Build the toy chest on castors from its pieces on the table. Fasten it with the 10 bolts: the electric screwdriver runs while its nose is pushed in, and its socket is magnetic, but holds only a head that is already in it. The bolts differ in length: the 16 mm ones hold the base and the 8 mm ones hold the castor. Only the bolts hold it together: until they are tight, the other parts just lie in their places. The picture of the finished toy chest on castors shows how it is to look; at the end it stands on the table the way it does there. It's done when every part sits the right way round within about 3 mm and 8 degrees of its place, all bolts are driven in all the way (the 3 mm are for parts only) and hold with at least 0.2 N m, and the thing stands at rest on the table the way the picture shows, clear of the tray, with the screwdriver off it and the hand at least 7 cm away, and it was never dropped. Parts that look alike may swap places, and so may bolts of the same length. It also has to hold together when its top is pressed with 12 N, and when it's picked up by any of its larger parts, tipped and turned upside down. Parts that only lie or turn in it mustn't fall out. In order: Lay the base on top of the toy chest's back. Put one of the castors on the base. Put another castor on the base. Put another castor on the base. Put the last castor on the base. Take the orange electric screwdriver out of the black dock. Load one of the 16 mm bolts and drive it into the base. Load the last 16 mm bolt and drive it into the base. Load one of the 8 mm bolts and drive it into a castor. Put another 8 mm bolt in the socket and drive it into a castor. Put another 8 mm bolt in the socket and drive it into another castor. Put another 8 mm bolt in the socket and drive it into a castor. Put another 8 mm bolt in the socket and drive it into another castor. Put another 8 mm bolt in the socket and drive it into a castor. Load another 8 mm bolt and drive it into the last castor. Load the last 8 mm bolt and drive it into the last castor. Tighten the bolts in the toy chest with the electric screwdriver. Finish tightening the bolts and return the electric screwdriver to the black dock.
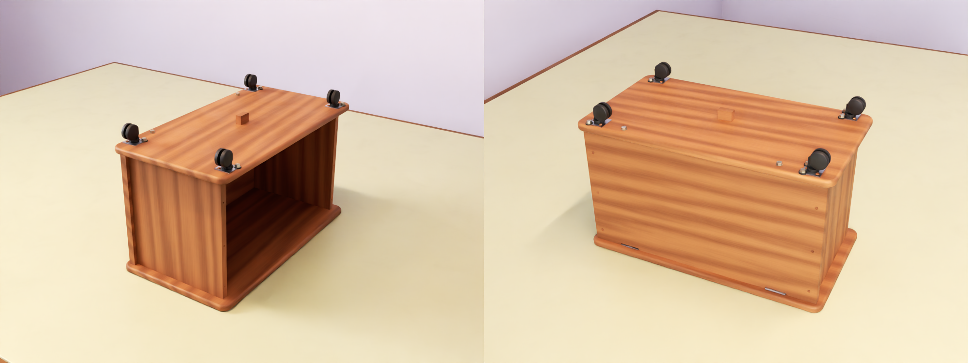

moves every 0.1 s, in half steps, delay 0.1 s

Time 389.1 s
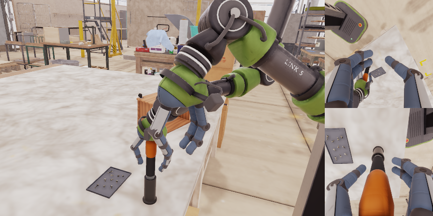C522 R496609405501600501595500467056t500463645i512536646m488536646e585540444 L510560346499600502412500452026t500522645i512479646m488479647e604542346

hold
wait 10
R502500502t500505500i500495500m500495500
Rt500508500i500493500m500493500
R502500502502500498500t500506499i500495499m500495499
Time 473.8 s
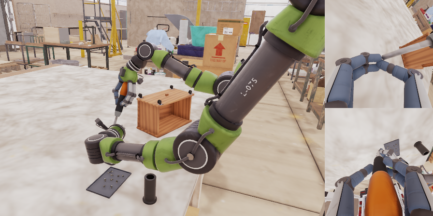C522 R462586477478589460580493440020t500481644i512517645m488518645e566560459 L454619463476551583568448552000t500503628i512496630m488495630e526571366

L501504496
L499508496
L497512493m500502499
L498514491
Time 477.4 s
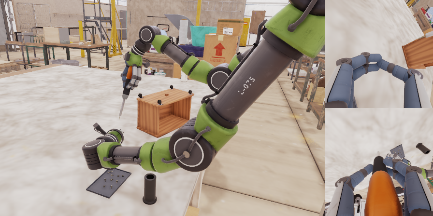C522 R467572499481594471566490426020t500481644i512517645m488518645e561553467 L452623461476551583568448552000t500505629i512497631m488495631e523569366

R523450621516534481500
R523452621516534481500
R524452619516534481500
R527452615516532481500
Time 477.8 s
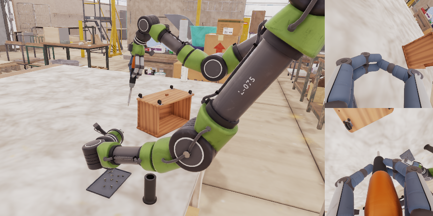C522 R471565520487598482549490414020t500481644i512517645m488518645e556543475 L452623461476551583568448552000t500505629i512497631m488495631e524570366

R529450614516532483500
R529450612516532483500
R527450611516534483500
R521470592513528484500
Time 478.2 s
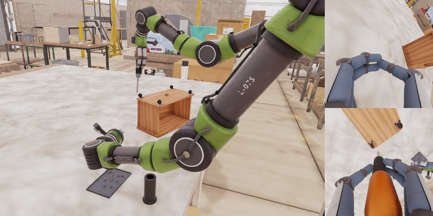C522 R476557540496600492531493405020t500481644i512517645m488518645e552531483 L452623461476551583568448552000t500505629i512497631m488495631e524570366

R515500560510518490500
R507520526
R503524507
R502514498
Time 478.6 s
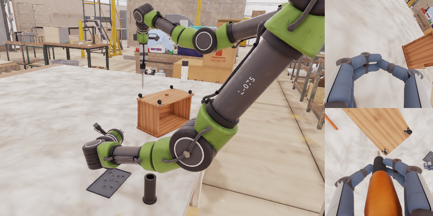C522 R479556553503600497518497402020t500481644i512517645m488518645e549521488 L453623461476551583568448552000t500505629i512497631m488495631e524570366

hold
hold
hold
hold
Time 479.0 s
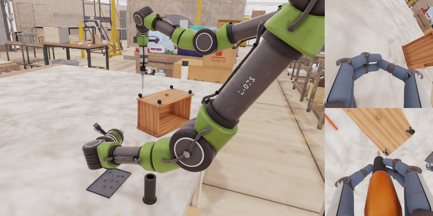C522 R479558553503600498518498402019t500481644i512517645m488518645e550522488 L453623461476551583568448552000t500505629i512497631m488495631e524570366

hold
hold
hold
hold
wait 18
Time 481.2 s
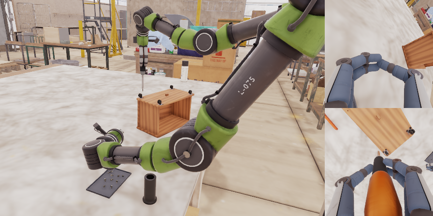C522 R478558553503600498518498402019t500481644i512517645m488518645e550522488 L453623461476551583568448552000t500505629i512497631m488495631e524570366

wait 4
R505496497
R517496487
R531496477
R531496477
hold
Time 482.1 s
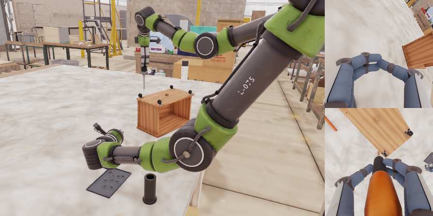C522 R481558551502600498518498402019t500481644i512517645m488518645e551526487 L452623461476551583568448552000t500505629i512497631m488495631e524570366

hold
hold
hold
hold
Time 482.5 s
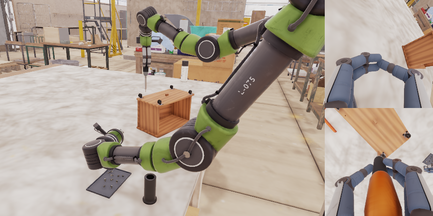C522 R483558550503600498518498402019t500481644i512517645m488518645e552529486 L453623461476551583568448552000t500505629i512497631m488495631e524570366

hold
hold
hold
hold
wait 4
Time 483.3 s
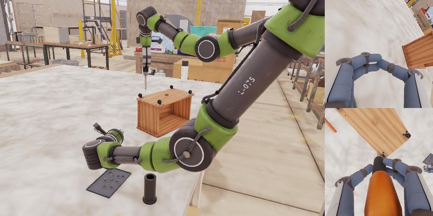C522 R482558550503600498518498402019t500481644i512517645m488518645e552529486 L453623461476551583568448552000t500505629i512497631m488495631e524570366

hold
hold
hold
hold
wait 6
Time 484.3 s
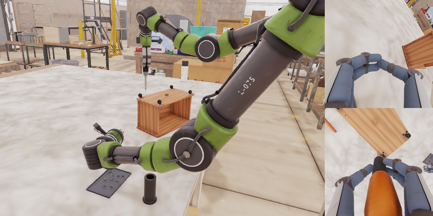C522 R482558550503600498518498402019t500481644i512517645m488518645e552529486 L453623461476551583568448552000t500505629i512497631m488495631e524570366

hold
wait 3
R502498498
R502500498
R502508498
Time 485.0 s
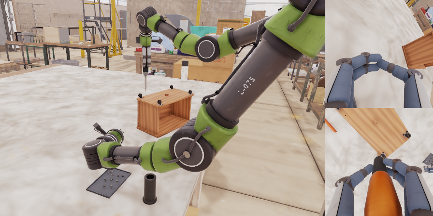C522 R482558550503600498518498402019t500481644i512517645m488518645e552529486 L453623461476551583568448552000t500505629i512497631m488495631e524570366

R503514496
R505518497
R503516496
R502512498
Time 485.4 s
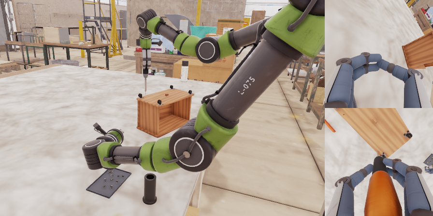C522 R483561550503600498518498402019t500481644i512517645m488518645e552530486 L453623461476551583568448552000t500505629i512497631m488495631e524570366

R502508498
R504504499
hold
hold
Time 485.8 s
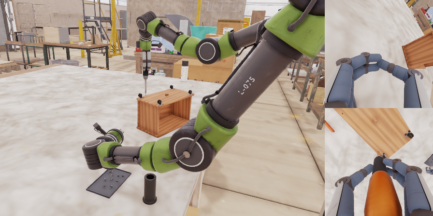C522 R483563550503600498518498402019t500481644i512517645m488518645e553531486 L453623461476551583568448552000t500505629i512497631m488495631e524570366

hold
hold
hold
hold
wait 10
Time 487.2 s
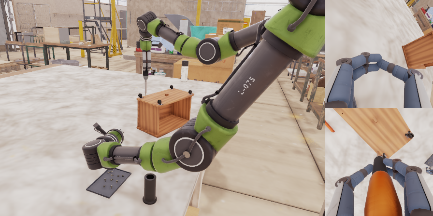C522 R483563550503600498518498402019t500481644i512517645m488518645e553531486 L453623461476551583568448552000t500505629i512497631m488495631e524570366

hold
hold
hold
hold
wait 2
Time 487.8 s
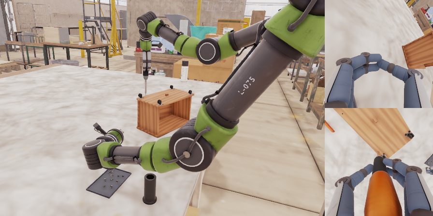C522 R483563550503600498518498402019t500481644i512517645m488518645e553531486 L453623461476551583568448552000t500505629i512497631m488495631e524570366

hold
hold
hold
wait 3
R500494498
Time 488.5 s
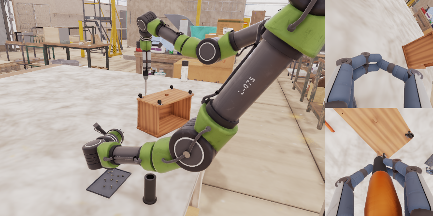C522 R483563550503600498518498402019t500481644i512517645m488518645e553531486 L453623461476551583568448552000t500505629i512497631m488495631e524570366

hold
R498496498
R500500498
R500504498
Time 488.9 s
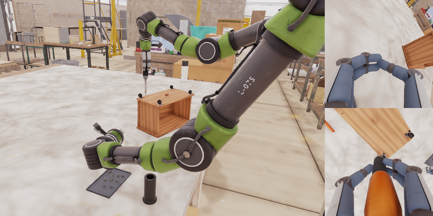C522 R482563550503600498518498402019t500481644i512517645m488518645e553530486 L453623461476551583568448552000t500505629i512497631m488495631e524570366

R502504498
hold
Ri500488496
hold
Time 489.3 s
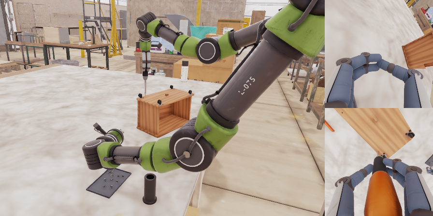C522 R482564550503600498518498402019t500481644i512517645m488518645e553530486 L453623461476551583568448552000t500505629i512497631m488495631e524570366

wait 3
R503498496
R501492496
R501488496
hold
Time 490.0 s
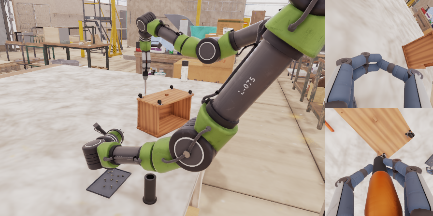C522 R482564550503600498518498402019t500481644i512517645m488518645e553530486 L453623461476551583568448552000t500505629i512497631m488495631e523570366

hold
R503492496
hold
hold
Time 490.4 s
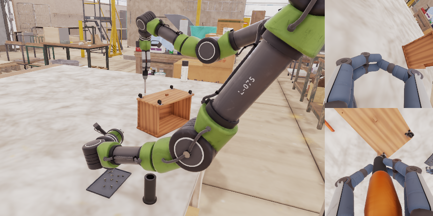C522 R482563550503600498518498402019t500481644i512517645m488518645e552530486 L453623461476551583568448552000t500505629i512497631m488495631e524570366

hold
hold
hold
hold
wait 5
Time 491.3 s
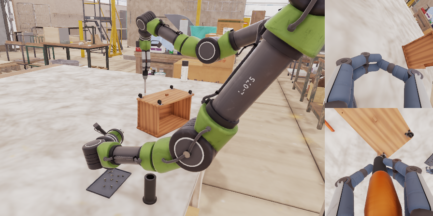C522 R482563550503600498518498402019t500481644i512517645m488518645e552530486 L453623461476551583568448552000t500505629i512497631m488495631e524570366

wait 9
Rt500516494
hold
hold
hold
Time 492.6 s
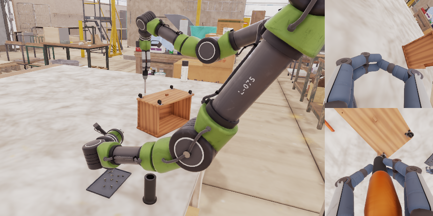C522 R482563550503600498518498402019t500481644i512517645m488518645e552530486 L453623461476551583568448552000t500505629i512497631m488495631e524570366

hold
R504496499
R506498499
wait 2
R505500497
R505504497
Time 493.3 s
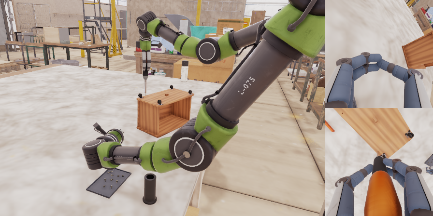C522 R482563550503600498518498402019t500481644i512517645m488518645e553531486 L453623461476551583568448552000t500505629i512497631m488495631e524570366

R505504497
hold
hold
hold
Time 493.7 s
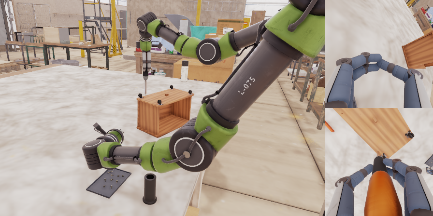C522 R483564550503600498518498402019t500481644i512517645m488518645e553531486 L453623461476551583568448552000t500505629i512497631m488495631e524570366

hold
R502500498
hold
R502496498
R503490496
R503486494
Ri500488495
hold
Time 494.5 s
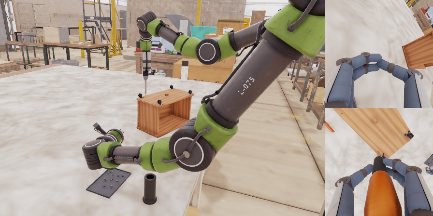C522 R483563550503600498518497402019t500481644i512517645m488518645e553531486 L452623461476551583568448552000t500505629i512497631m488495631e524570366

hold
hold
hold
hold
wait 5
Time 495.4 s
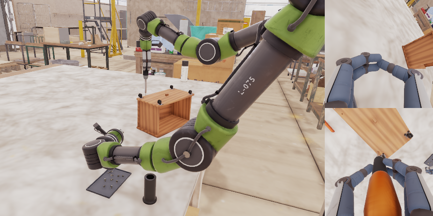C522 R483563550503600498518498402019t500481644i512517645m488518645e553531486 L453623461476551583568448552000t500505629i512497631m488495631e524570366

hold
hold
hold
hold
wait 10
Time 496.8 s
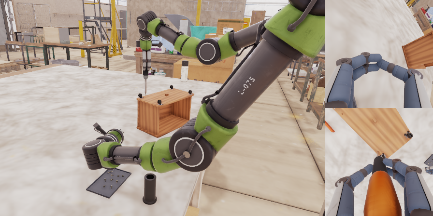C522 R483563550503600498518498402019t500481644i512517645m488518645e553531486 L453623461476551583568448552000t500505629i512497631m488495631e524570366

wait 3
R502496498
R502496502
R501498506
hold
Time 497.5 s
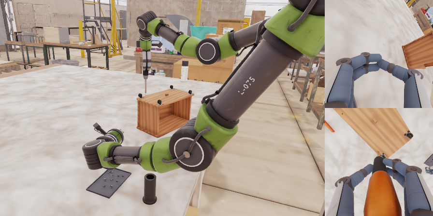C522 R483563550503600498518498402019t500481644i512517645m488518645e553531486 L453623461476551583568448552000t500505629i512497631m488495631e524570366

R502500502
R502504500
R504506499
R504506499
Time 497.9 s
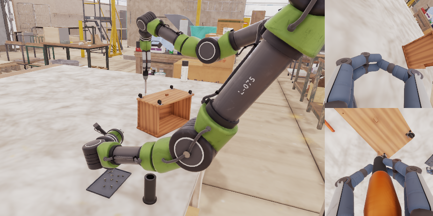C522 R482564551503600498518498402019t500481644i512517645m488518645e553530486 L453623461476551583568448552000t500505629i512497631m488495631e524570366

hold
hold
R502502498i500489496
hold
hold
